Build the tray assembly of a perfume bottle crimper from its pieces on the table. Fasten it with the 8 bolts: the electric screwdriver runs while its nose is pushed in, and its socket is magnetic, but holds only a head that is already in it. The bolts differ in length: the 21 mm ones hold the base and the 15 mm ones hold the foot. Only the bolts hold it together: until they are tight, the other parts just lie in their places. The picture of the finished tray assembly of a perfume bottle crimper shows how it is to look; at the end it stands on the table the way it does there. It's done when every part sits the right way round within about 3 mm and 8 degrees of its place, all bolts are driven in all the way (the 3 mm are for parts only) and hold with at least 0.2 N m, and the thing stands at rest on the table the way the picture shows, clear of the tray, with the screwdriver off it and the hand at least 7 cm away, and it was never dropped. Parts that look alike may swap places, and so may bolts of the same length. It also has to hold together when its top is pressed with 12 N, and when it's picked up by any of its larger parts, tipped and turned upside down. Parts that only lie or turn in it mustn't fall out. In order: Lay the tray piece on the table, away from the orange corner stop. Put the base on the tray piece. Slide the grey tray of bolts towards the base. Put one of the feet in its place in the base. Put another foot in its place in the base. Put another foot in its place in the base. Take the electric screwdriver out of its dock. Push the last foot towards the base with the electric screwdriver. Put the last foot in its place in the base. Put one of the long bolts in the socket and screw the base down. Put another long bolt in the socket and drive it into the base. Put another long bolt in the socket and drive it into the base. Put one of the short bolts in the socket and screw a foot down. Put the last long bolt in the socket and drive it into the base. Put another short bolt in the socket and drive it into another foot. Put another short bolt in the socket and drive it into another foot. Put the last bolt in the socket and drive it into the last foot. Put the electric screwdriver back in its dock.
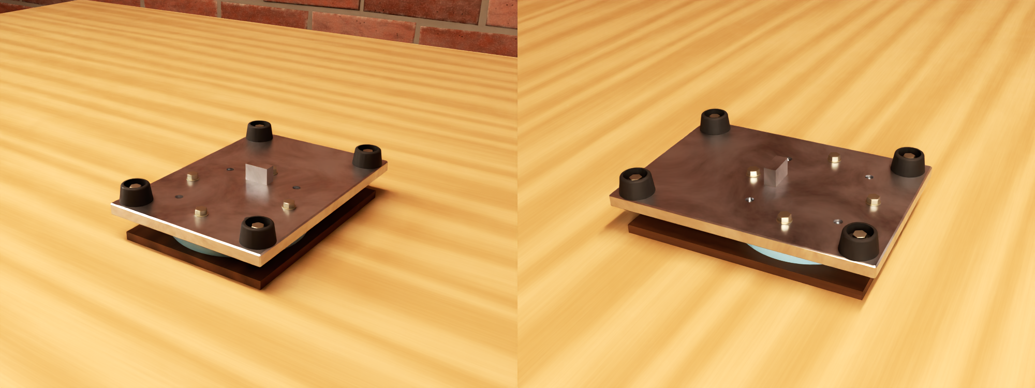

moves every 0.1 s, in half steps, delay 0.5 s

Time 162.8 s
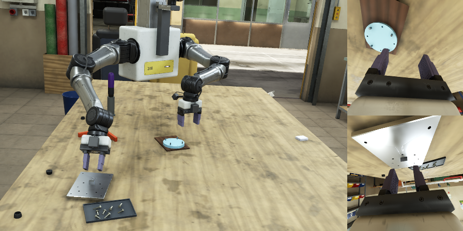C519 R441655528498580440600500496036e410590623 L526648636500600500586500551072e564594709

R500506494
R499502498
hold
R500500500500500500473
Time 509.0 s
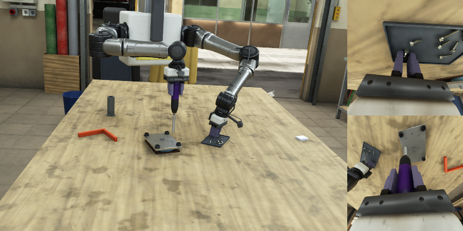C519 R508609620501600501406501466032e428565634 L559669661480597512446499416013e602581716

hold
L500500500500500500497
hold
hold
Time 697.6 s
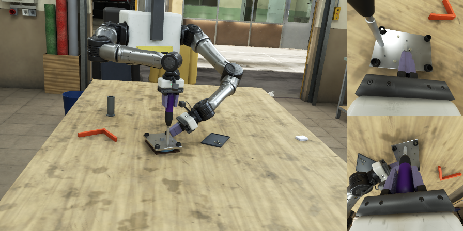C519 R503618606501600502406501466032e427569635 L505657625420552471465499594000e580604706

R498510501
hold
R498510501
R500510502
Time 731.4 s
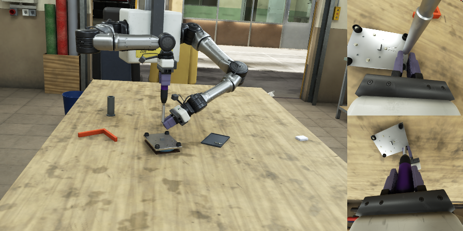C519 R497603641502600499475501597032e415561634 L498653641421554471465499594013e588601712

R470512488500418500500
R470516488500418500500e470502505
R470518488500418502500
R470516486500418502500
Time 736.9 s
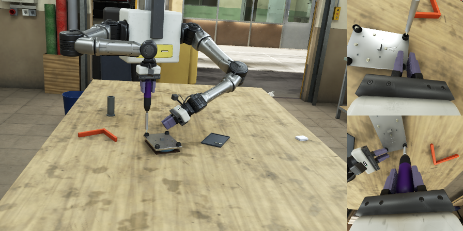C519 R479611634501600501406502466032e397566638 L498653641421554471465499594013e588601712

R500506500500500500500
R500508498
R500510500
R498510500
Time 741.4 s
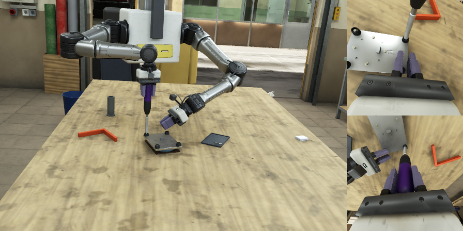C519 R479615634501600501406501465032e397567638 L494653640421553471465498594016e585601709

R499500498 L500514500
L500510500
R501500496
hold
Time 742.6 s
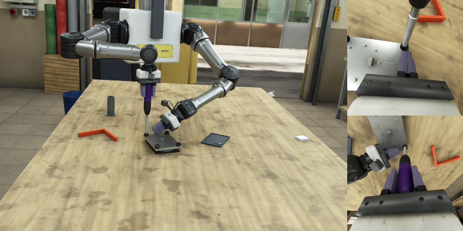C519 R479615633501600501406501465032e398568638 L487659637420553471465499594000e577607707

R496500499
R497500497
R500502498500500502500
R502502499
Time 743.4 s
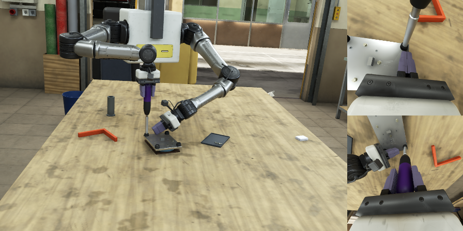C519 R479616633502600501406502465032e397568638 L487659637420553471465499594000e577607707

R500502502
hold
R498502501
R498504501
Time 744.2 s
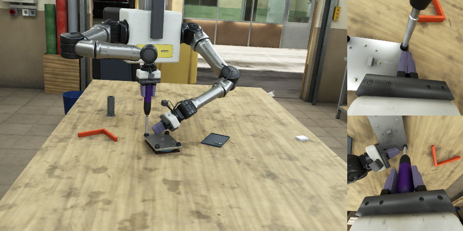C519 R479616633501600501406501465032e397568638 L487659637420553471465499594000e577607707

R500510502
hold
R500510502
hold
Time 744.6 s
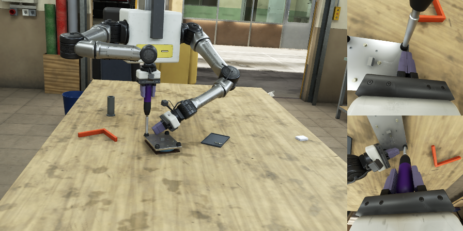C519 R479616633501600501406501465032e397568638 L487659637420553471465499594000e577607707

hold
hold
R500510502
hold
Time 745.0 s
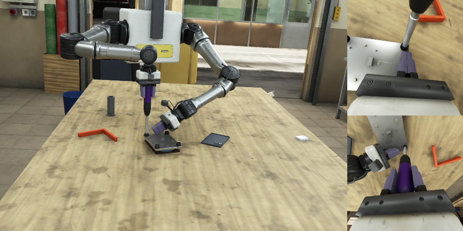C519 R479616633501600500406501465032e397568638 L487659637420553471465499594000e577607707

hold
hold
R500510502
hold
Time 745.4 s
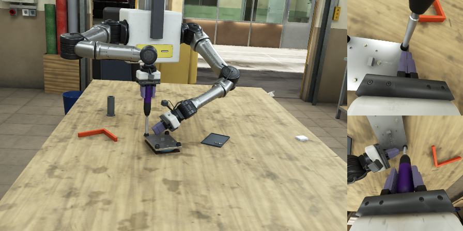C519 R479617633501600501406501465032e397568638 L487659637420553471465499594000e577607707

hold
R500510502
hold
R500510502
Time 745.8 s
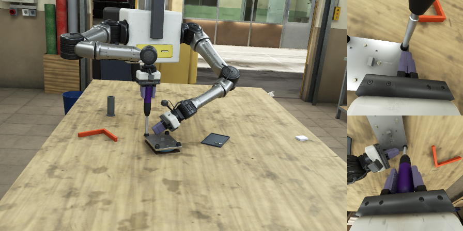C519 R479617633501600501406501465032e397568638 L487659637420553471465499594000e577607707

R500512502
hold
hold
R500512502
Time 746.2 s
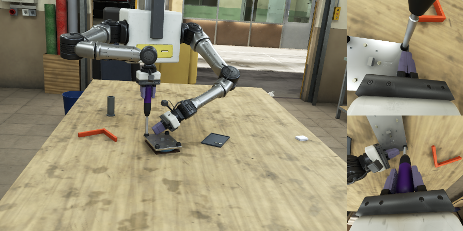C519 R479617633501600501406501465032e397569638 L487659637420553471465499594000e577607707

hold
hold
R500512502
hold
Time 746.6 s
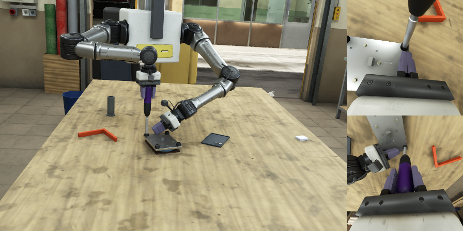C519 R479617633501600501406501465032e397569638 L487659637420553471465499594000e577607707

hold
hold
hold
hold
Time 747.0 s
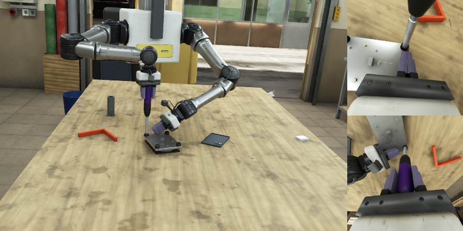C519 R479617633501600501406501465032e397569638 L487659637420553471465499594000e577607707

hold
hold
hold
hold
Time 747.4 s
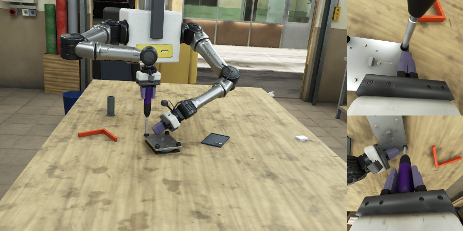C519 R479618633501600501406501465032e397569638 L487659637420553471465499594000e577607707

hold
hold
hold
hold
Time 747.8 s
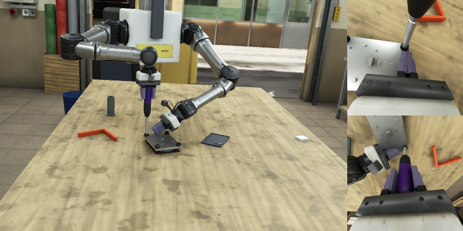C519 R479618633501600501406501465032e397569638 L487659637420553471465499594000e577607707

hold
hold
hold
hold
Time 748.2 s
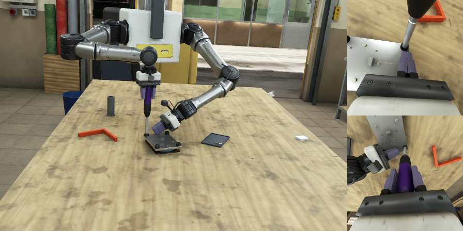C519 R479618633501600501406501465032e397569638 L487659637420553471465499594000e577607707

hold
hold
hold
hold
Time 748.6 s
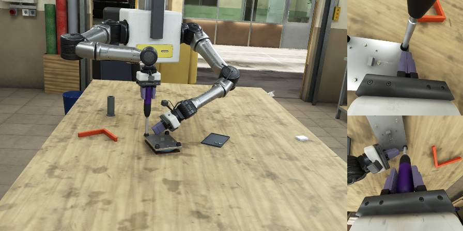C519 R479618633501600501406501465032e397569638 L487659637420553471465499594000e577607707

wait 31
R498504501
R498498501
R500496502
R500496502
R500496500
R498492500
R498486500
R500478500e500482498
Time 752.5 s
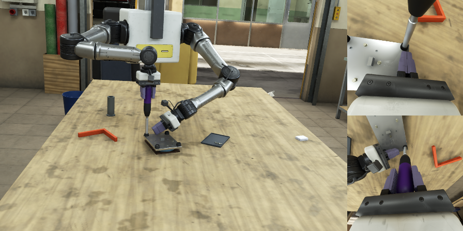C519 R479617633501600501406502465032e397569638 L487659637420553471465499594000e577607707

R500466500
R500454502
R500456502 L501500502
R500468500 L501494502
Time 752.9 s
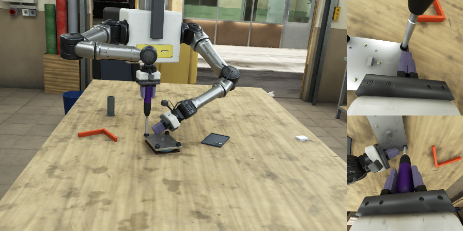C519 R479617634502600500406502465032e397568638 L487659638420553471465499594000e578607707

R502482500 L500480500
L500468498
R500498498 L500468498
L500478500
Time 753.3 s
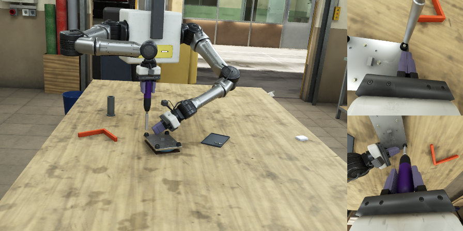C519 R479609634501600500406501465032e397563638 L487659638420553471465499594000e578607707

L508490500500502498500
L521498497502502492500
L547504495504504484500
L570508493508508475500
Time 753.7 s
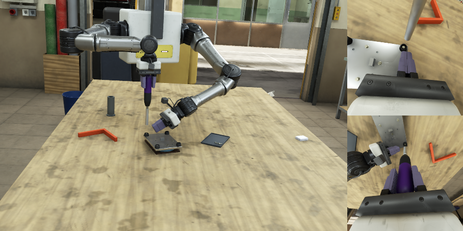C519 R479606634501600500406501465032e397562637 L487655638421553471465499594000e580602705

L591512492510510469500
L601512490511512464500e523446491
L608514490512512462500
L608510488510514461500
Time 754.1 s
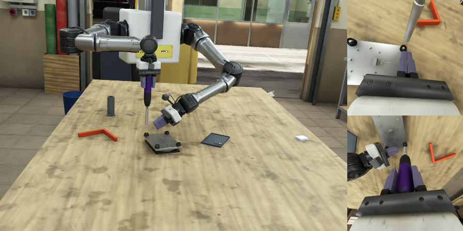C519 R479606634501600501406501465032e397562638 L490653638422557472466500594000e582598705

L611510486510514461500
L611510486508512459500
L611510486508512459500
L611508486506512460500
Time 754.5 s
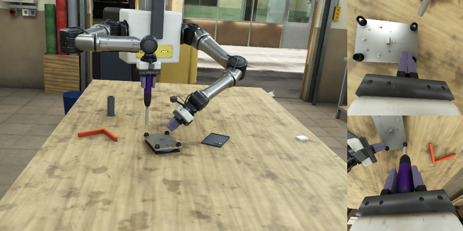C519 R479606634501600501406501465032e397563638 L510655636436575482474500596000e587588704

L613510485506512460500
L611510486506512460500e489474485
L602508486505512462500
L590508487504510466500
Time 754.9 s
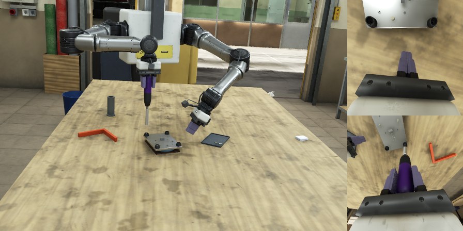C519 R479606634501600500406501465032e397563638 L533658633459591493483500598000e588581702

L562512493502508476500
L532516498501504488500
L511514499
hold
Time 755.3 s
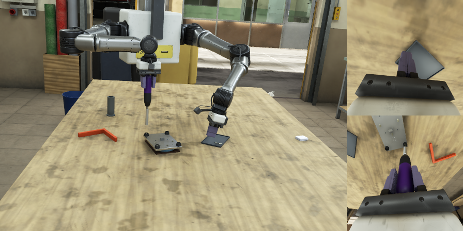C519 R479606634501600500406501465032e397563638 L557660631485599499491499600000e587576700

hold
L498500500
hold
hold
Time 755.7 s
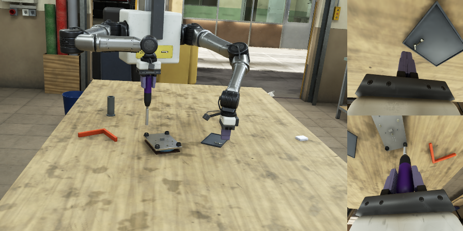C519 R479606634501600500406501465032e397563638 L569662629500600502496498600000e585576699

hold
hold
hold
hold
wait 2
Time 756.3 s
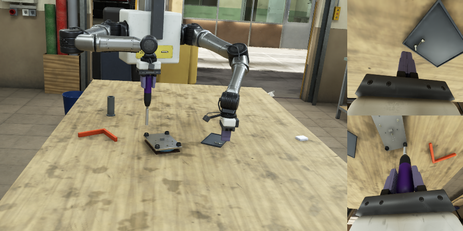C519 R479606634501600500406501465032e397563638 L568662629500600501496499600000e585576699

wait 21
L498502500
L496506501
L493514502
L491520504
L491522502
L493520502
L497516505
L500510508
L501504511
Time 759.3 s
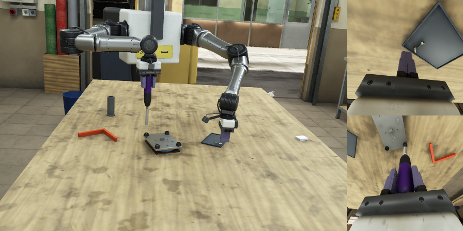C519 R479606634501600500406501465032e397563638 L567665630500600501496499600000e584578699

L501502511
L499500512
L497500512
L499498512
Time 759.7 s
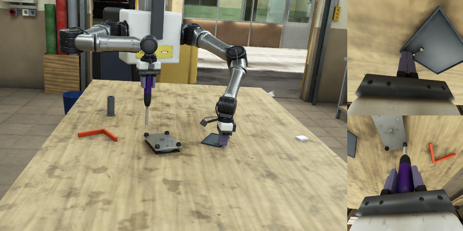C519 R479606634501600500406501465032e397563638 L566669631500600501496499600000e584580699

L501500515
L501500515
L499500514
L499500512
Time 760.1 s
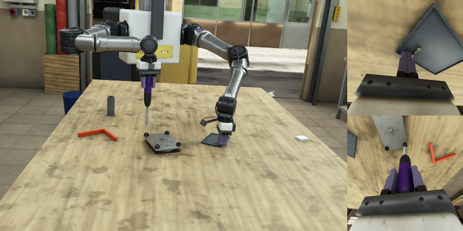C519 R479606634501600500406501465032e397563638 L566669633500600501496499600000e586579700

L499500512
L499500512
L499500512
L501500513
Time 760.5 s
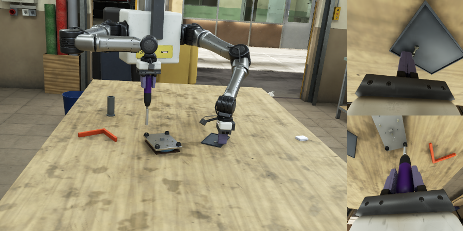C519 R479606634501600501406501465032e397563638 L566669637500600501496499600000e588578702

L499500512
L499500514
L499500514
L501500513
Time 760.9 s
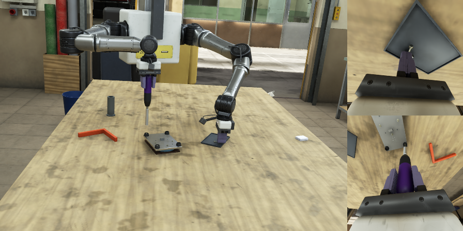C519 R479606634501600500406501465032e397563638 L566669639500600501495499600000e590577703

L501500513
L500500510
L500500508
hold
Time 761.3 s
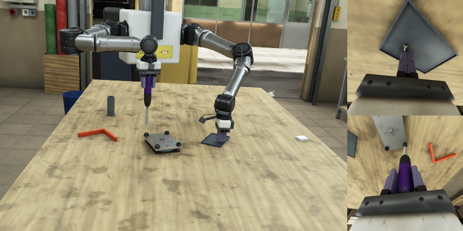C519 R479606634501600500406501465032e397563638 L566669642500600501496499600000e592576704

hold
hold
hold
hold
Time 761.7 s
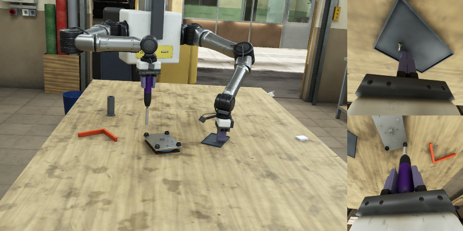C519 R479606634501600500406501465032e397563638 L566669644500600501496499600000e593575706

hold
hold
hold
hold
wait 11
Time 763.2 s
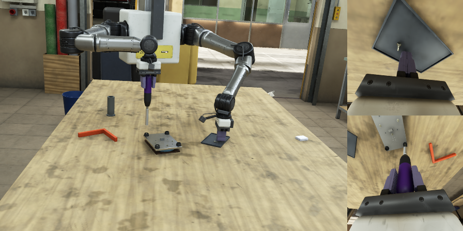C519 R479606634501600500406501465032e397563638 L566669645500600501496499600000e594575706

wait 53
L499494498
L500486494
L500478494
L501474496500500498507
L503474497500500494500
L503478495499500489513e493472488
L503480488501500478500
L503482480502500466500
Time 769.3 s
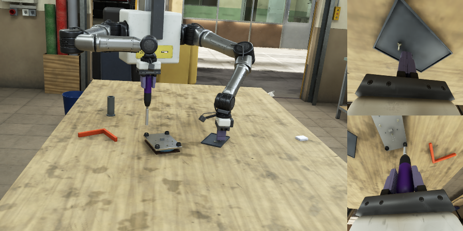C519 R479606634501600500406501465032e397563638 L566667644500600501496499600000e594574706

L502492482501502471500
L500510490499502485500e481512487
L502514499501500494500
hold
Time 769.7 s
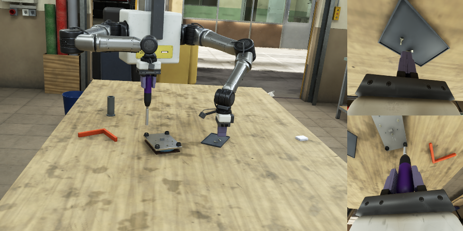C519 R479606634501600501406501465032e397563637 L566662643506600501495499600003e592569703

hold
hold
hold
hold
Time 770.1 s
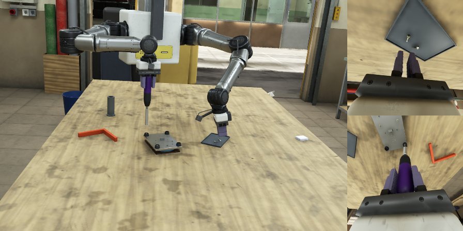C519 R479605634501600500406501465032e397562638 L567661640522597502496499600013e587569699

hold
hold
hold
hold
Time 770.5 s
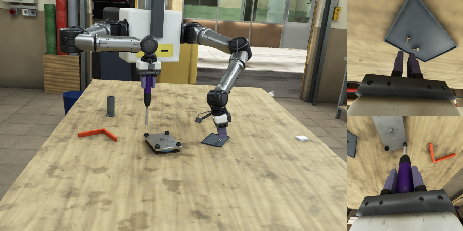C519 R479606634501600500406501465032e397562638 L567662640523597502496499600013e587569699

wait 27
L498504500499500498500
L494510499500500494500
L490518498500500492500
L488526497501500488500e482528491
L490526500501500488500
L494522500
L498512500e498514501
hold
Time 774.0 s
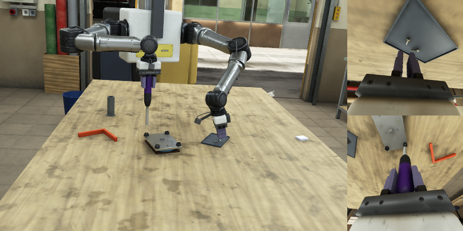C519 R479606634501600500406501465032e397562638 L566664640526597502496499600013e584570698

hold
hold
L500500498500500500495
hold
